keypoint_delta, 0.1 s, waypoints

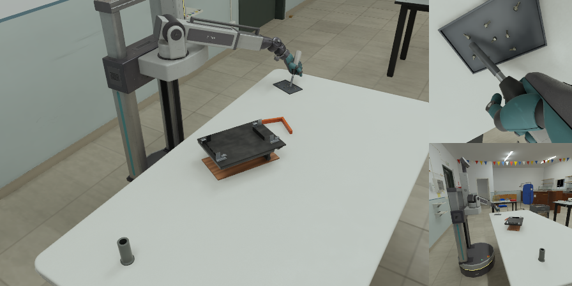R 463 1017 2141, 87 14 -47, 2 95 32, 0, tips 36 65 102, 19 31 73, 5 28 74, -8 26 69, -21 27 69. Base. Camera 1103, -3 57 82, 100 4 0

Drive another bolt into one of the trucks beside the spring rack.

R500500500501500500501500500t497506496i501499491m500499498r500503482l503500485 B500500500
